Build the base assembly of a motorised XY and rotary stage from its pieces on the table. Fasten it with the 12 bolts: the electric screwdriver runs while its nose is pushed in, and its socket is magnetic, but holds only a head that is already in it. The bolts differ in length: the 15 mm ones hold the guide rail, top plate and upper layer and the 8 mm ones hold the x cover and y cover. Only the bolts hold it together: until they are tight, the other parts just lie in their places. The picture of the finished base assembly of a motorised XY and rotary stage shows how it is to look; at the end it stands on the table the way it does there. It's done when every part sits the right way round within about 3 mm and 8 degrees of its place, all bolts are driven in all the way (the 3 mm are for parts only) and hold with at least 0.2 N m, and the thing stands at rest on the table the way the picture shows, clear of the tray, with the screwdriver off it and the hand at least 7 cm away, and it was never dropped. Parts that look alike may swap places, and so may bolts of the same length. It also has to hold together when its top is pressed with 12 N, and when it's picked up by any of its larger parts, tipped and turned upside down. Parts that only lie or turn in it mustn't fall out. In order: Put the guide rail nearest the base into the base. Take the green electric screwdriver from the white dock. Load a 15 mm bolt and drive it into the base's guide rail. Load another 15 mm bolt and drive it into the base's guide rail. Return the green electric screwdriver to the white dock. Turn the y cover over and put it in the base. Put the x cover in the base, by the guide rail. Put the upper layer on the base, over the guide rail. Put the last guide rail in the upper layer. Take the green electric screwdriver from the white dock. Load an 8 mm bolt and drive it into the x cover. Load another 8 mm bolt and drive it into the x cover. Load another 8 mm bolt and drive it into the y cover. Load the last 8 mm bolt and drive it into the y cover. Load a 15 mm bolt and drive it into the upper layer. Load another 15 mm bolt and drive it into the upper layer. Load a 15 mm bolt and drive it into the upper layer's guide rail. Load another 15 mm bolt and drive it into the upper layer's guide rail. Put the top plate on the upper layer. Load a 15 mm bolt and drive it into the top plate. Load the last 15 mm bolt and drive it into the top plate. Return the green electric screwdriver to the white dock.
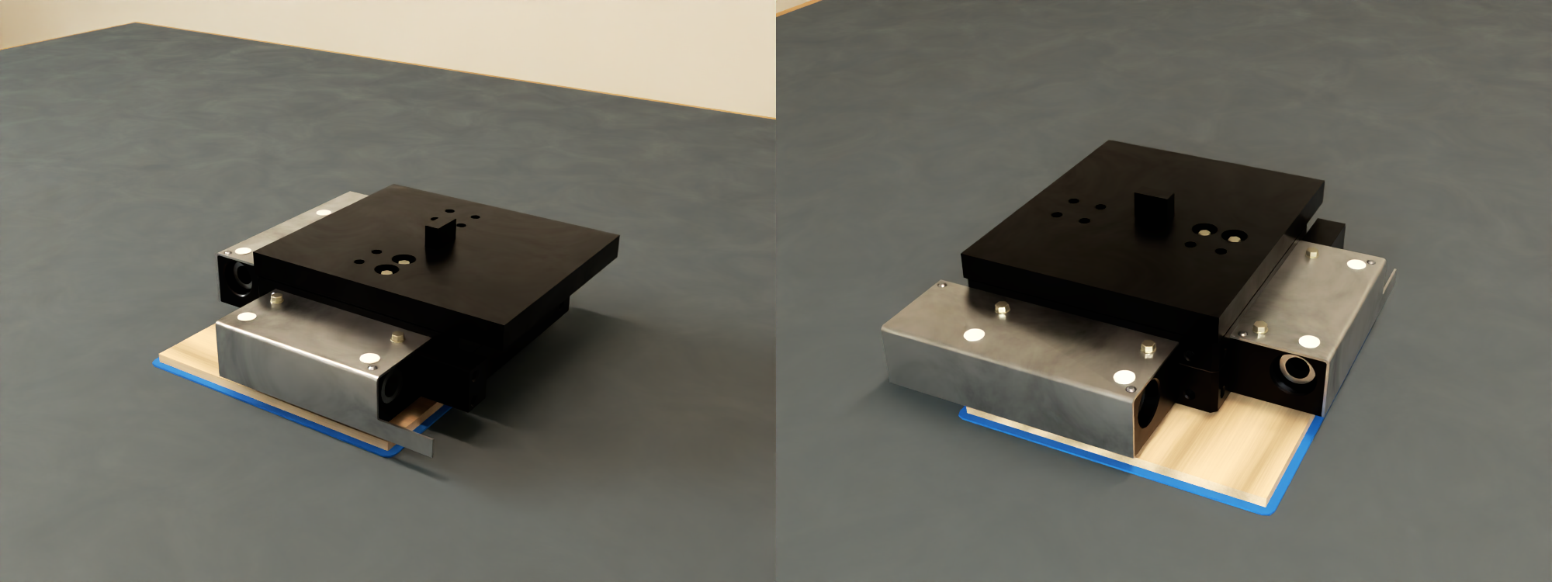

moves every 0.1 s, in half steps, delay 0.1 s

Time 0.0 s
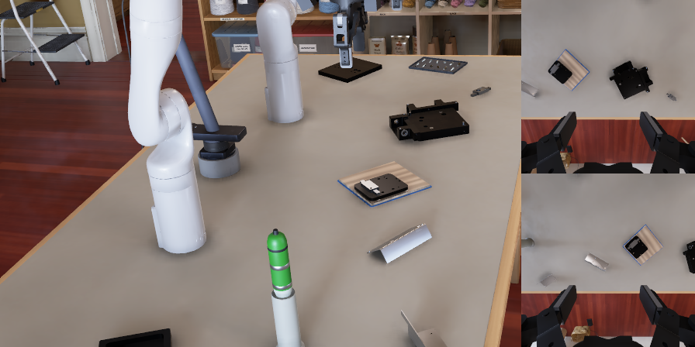C526 R530626609500600499535501594085e454542590 L566627699500600500535500594086e516541759

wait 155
R501500502500500500460 L500500500500498500460
R504500516499498498460 L501502504500492500460
R508502531501496497460 L505506507500482500460
R516512554500492496500 L507512512500470500500
R524526570500492494464 L511516517500458500464
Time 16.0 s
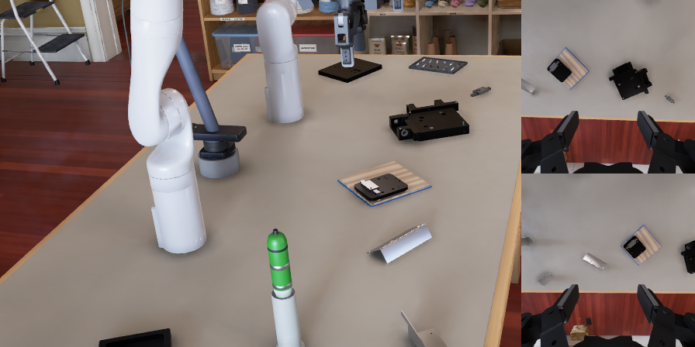C526 R531626612501600500534500594070e455542590 L566628699500600500529500596070e516541759

R526540586501490491500 L512518519500450500500
R527552588501488491500 L512518519500448500500
R528560590501486491500 L512520519500446500500
R528562590501486491500 L512522521500446500500
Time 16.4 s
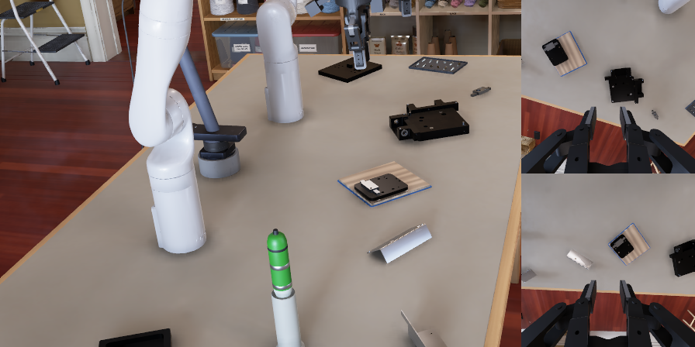C526 R537635630506600500526498597034e466545592 L569632703500600500491500600034e515541759

R526562591500488489500 L512524519500446500500
R523562590500488489500 L511524517500446500500
R525562593500488489500 L510524515499446498500
R527562593500488489500 L511524517499444498500
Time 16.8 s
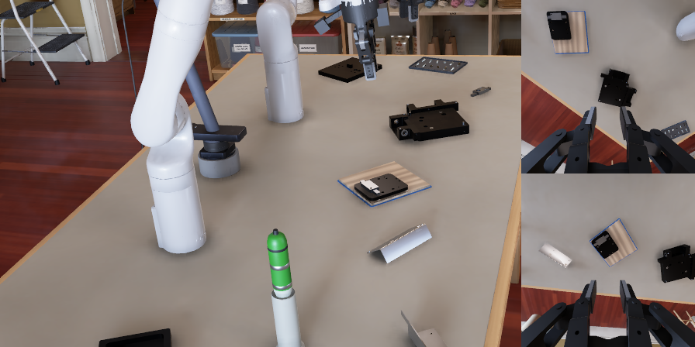C526 R543648649512599500517497599034e480549597 L571637707499600500453500588034e515541759

R527562593500488489500 L510524515500446500500
R527560593500486489500 L508526516500446500500
R526562591500488489500 L508526516500446500500
R528562590499488487500 L509524518499446498500
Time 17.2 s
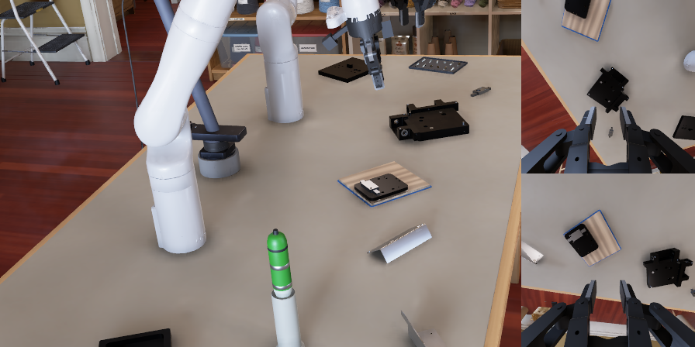C526 R548659665518598501509497600034e490554604 L573642710499600500425500567034e515541759

R526564591499488487500 L511524517500446500500
R525564593500488489500 L511524517500446500500
R523566590498488490500 L511524517500444500500
R524566585498488488500 L511524517499444498500
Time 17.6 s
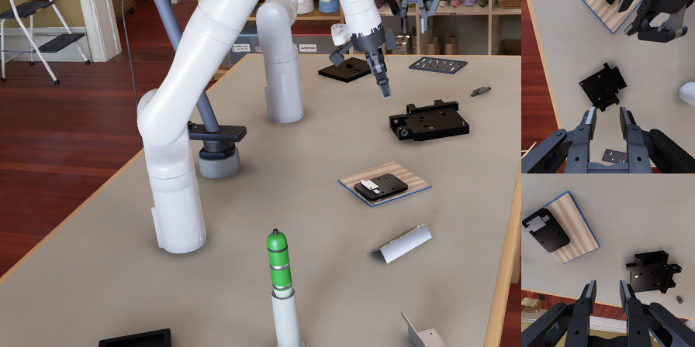C526 R554674687525597503499498600034e504564623 L576647714499600500404499527034e516541758

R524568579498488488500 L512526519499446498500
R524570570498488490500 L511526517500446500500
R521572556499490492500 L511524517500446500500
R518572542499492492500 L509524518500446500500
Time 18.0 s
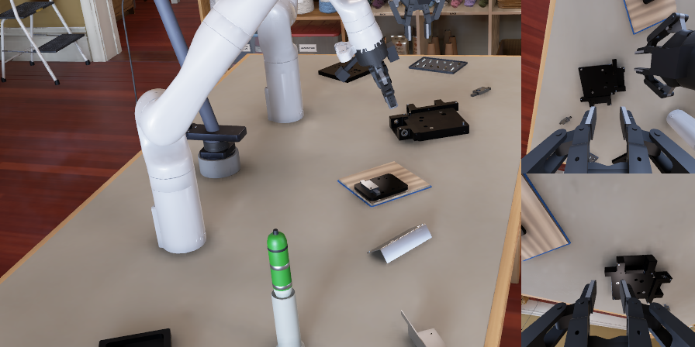C526 R558689702531595503491500600034e511574637 L578653718500600500401499487034e518542757

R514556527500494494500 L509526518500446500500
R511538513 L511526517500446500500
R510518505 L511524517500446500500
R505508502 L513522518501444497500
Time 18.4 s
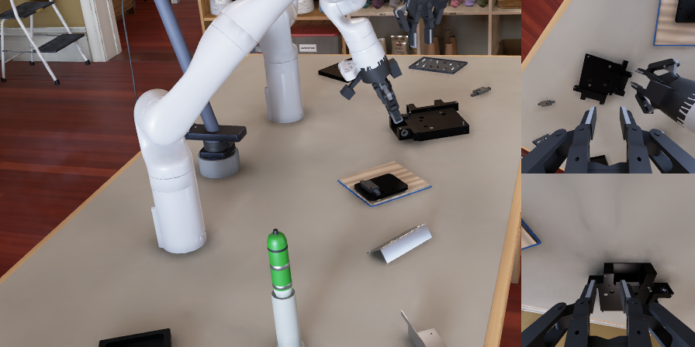C526 R561699707533594504488501599034e513580643 L580658722499600500413499450034e520542756

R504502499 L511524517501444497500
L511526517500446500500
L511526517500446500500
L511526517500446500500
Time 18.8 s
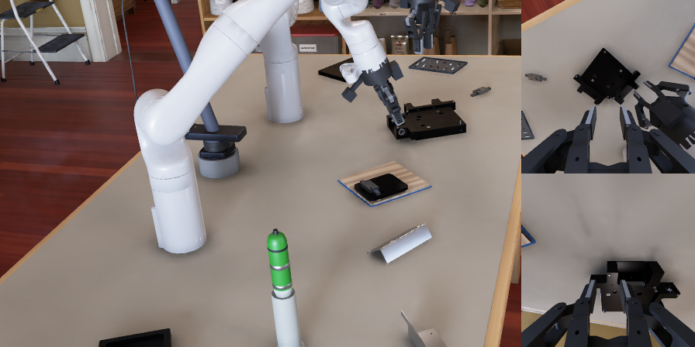C526 R562700708534594504488500599034e513580643 L582662725500600500436500423034e521543755

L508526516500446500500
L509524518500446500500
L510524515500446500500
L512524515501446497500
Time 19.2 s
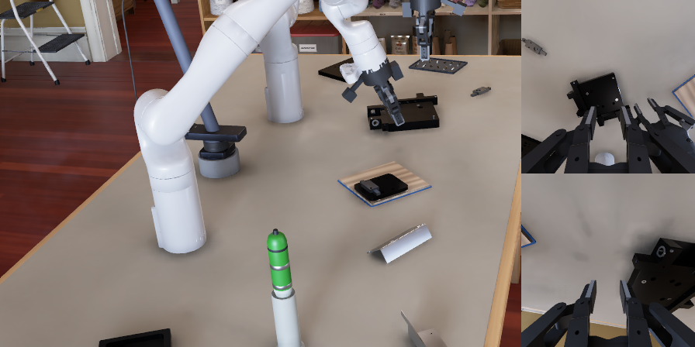C526 R562700707534594504488500599034e513580643 L584668729499600500471499404034e524544753

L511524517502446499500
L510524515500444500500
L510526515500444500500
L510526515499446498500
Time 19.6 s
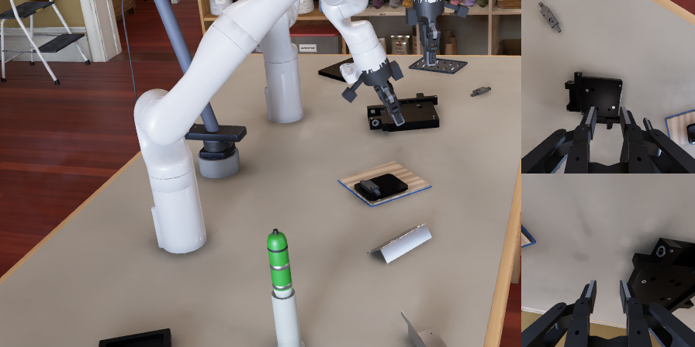C526 R562700707534594504488500599034e513580643 L587673732499600500511500401034e527545750

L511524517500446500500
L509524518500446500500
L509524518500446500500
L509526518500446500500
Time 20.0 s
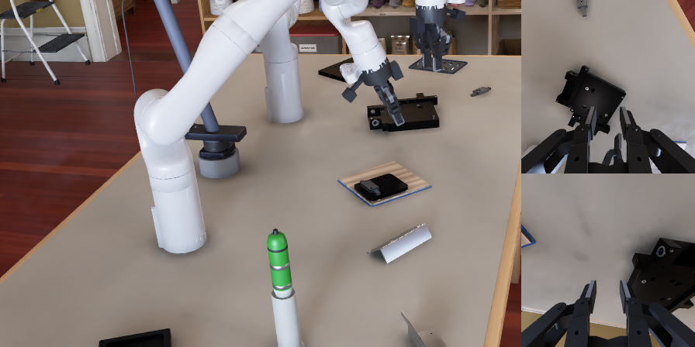C526 R562700707534594504488500599034e513580643 L589679736500600500553500415034e531547747

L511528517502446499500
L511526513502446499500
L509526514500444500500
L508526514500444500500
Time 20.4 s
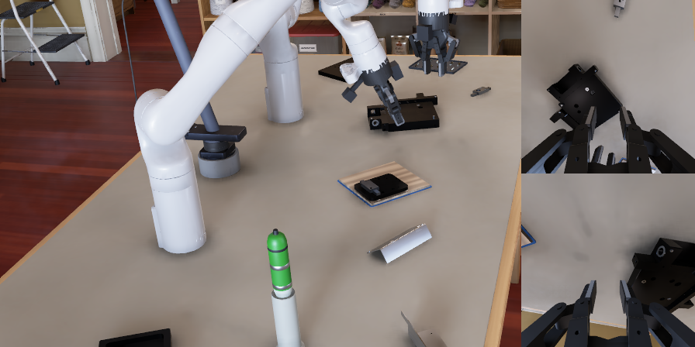C526 R562700707534594504488500599034e513580643 L591684739500600500582500442034e536550743

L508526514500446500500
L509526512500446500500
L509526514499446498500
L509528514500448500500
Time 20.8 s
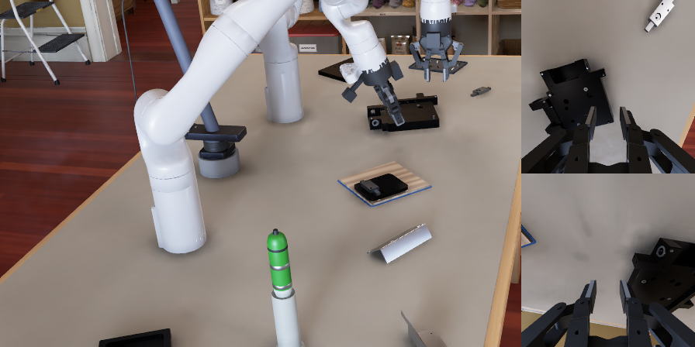C526 R562700707534594504488500599034e513580643 L593689742500600500597500474034e539552740

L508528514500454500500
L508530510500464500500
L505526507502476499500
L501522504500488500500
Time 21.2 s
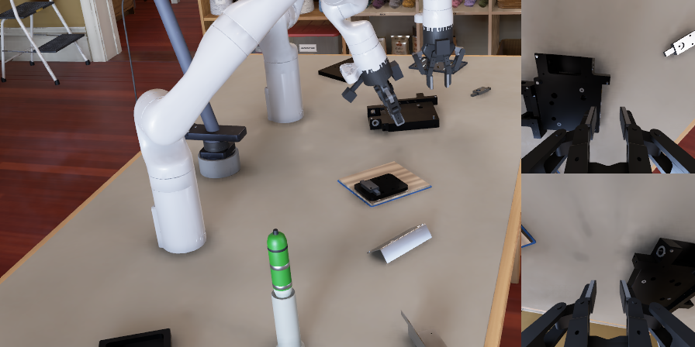C526 R562700707534594504488500599034e513580643 L594695744500600500600500507034e544556737

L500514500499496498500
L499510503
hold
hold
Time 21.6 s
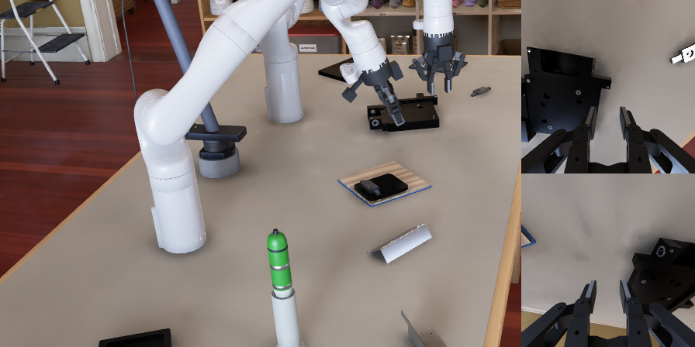C526 R562700707534594504488500599034e513580643 L594699745500600500599500513034e546557736

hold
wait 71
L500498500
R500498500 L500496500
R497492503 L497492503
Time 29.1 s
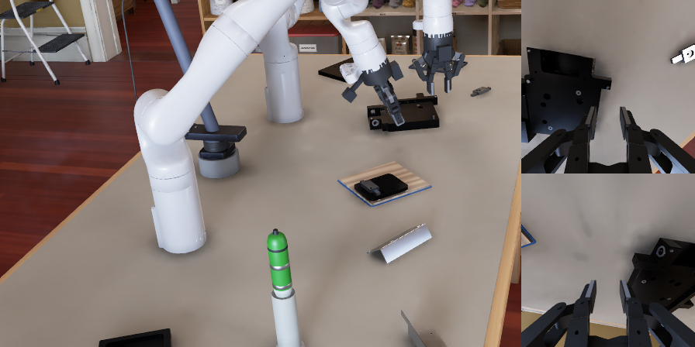C526 R561700707534594504488501599034e513580643 L594698745500600500599500513034e546557736

R492484512500502500500 L493486509500504500500
R480480527499506498500 L481482524500508500500
R466480545499510498500 L470480544500514500500
R455484562500512500500 L461490555501518502500
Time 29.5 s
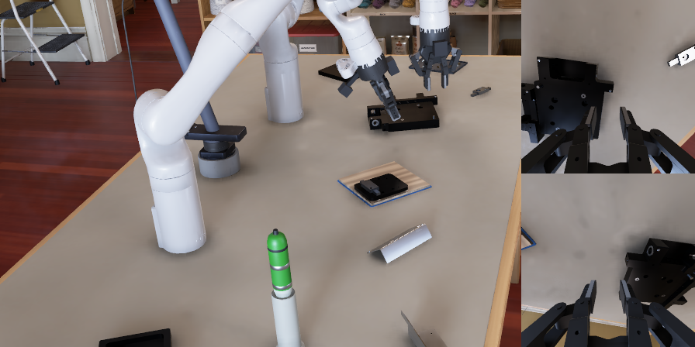C526 R559697711534594503490501600034e512579645 L592696748501600500600499509034e544555738

R450490570500516500500 L463504555500518500500
R450506566498516501500 L470514544500514500500
R456516553498512501500 L480518527500508500500
R474520533499508498500 L492516512
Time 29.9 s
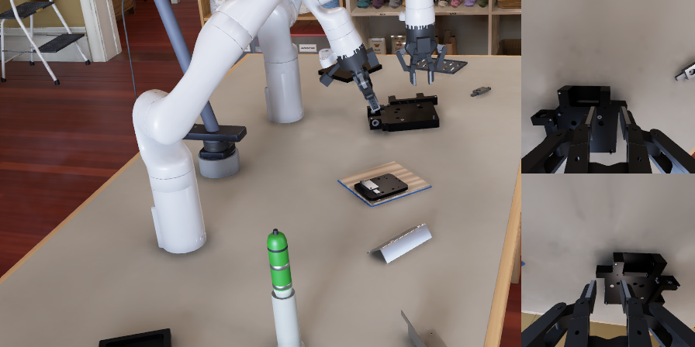C526 R548696726534594498502501600034e505582660 L585697758500600499600500497034e542552747

R490518519 L496510506
R498514507500502500500 L498502501
hold
R498502501 L500500500
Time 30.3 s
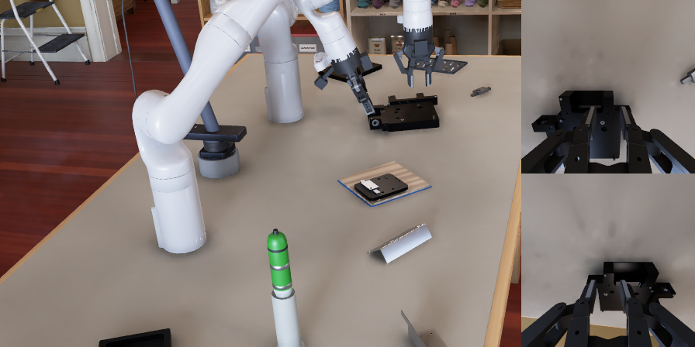C526 R546699728534594497504501600034e504584663 L584698759500600500600500497034e543552747

hold
R500500500
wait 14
L500502500
R503508501 L500510500
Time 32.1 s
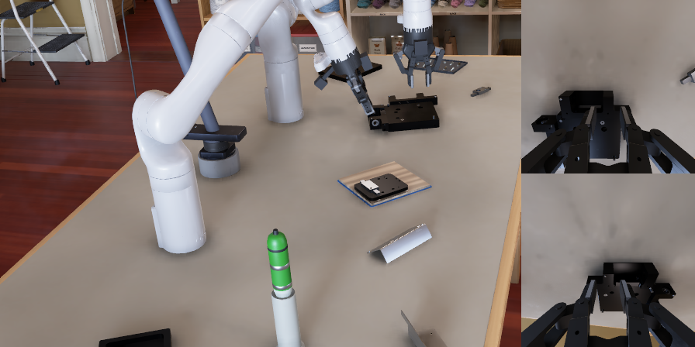C526 R546699728534594498504501600034e505584663 L584698759500600500600500497034e543552747

R504516500 L500518500
R508528499502500499500 L499530503
R513532499 L499538503
R515534499 L500536500
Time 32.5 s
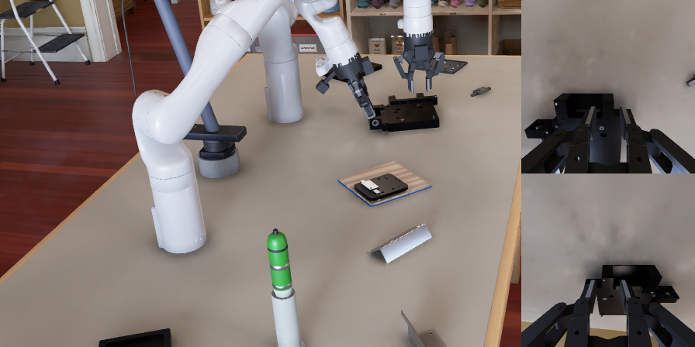C526 R547703728534594499504500600034e505586664 L584703760500600500600500497034e546554747

R512528498500498500500 L502528499500502500500
R507518502 L500520500
R503514501 L500516500500500500500
R501508502
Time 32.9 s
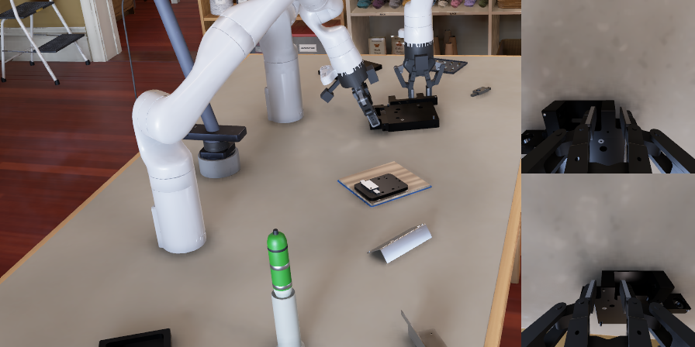C526 R550709728534594499503500600034e507589665 L584709759500600500600500496034e552558747

hold
R500500500
hold
R500500500500500500466 L500500500500500500466
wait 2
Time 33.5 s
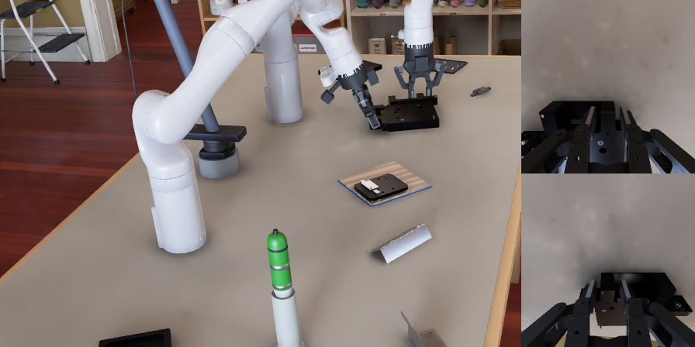C526 R550709728534594499503500600034e508590665 L584709759500600500600500497034e552558747

R501500502
hold
hold
hold
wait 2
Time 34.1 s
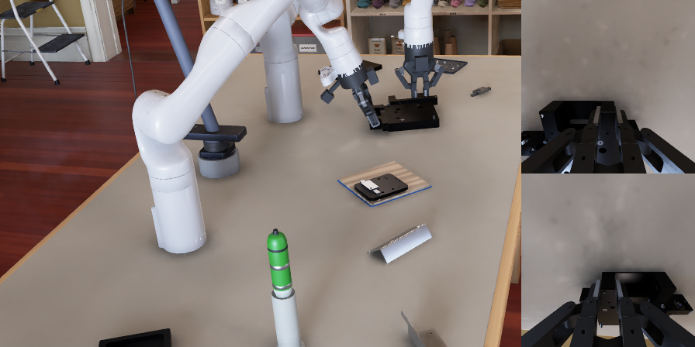C526 R550709728534594499504500600018e508590665 L584709759500600500600500497018e552558747

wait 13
R501500502
R501496502 L500496500
R501488502 L500488500
R503478501 L500478500
R505468502 L502468499
R503462501 L501462497
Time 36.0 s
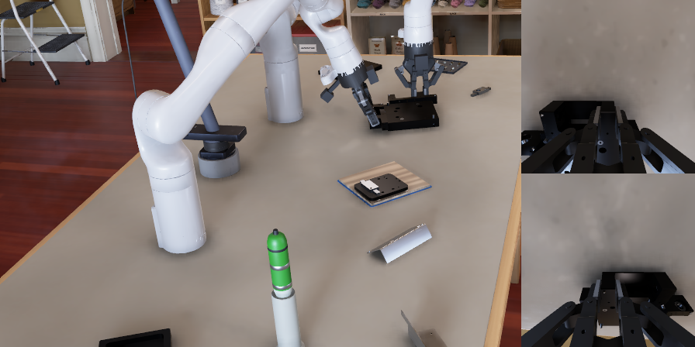C526 R550707728534594499503500600018e507588664 L584707760500600500600500497018e550556747

R500462500 L500462494
R497466493499504498500 L500466483500506500500
R492474484499508498500 L499474470500510500500
R486482473500512500500 L496482455498514501500
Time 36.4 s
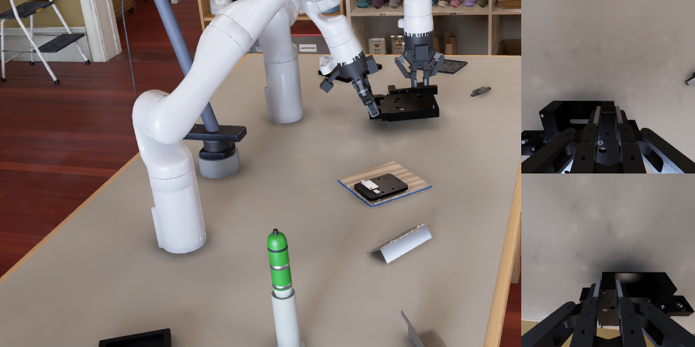C526 R549700727534594498506500600018e506584662 L584700758500600501600500495018e544553745

R479490463500516500500 L493490436498518501500
R479494457499518498500 L492494424498522501500
R478494455499520498500 L493496419500524500500
R479492457499520498500 L493496419498524501500
